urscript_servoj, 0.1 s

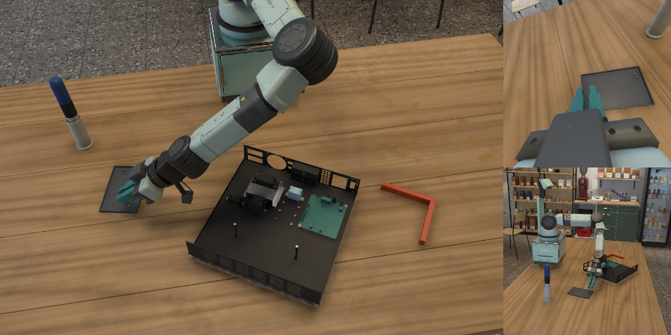R joints -15 85 -53 102 15 11 86, 383 -389 52, -14 -77 -63, -98 18 1, 12. Camera 1050 -164 892, -64 8 -76, 15 99 -2
servoj([-0.2589, 1.4799, -0.9207, 1.7858, 0.2565, 0.1851, 1.5057])
rq_move(224)

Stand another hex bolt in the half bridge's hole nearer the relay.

servoj([-0.2592, 1.4816, -0.9160, 1.7943, 0.2537, 0.1615, 1.5002])
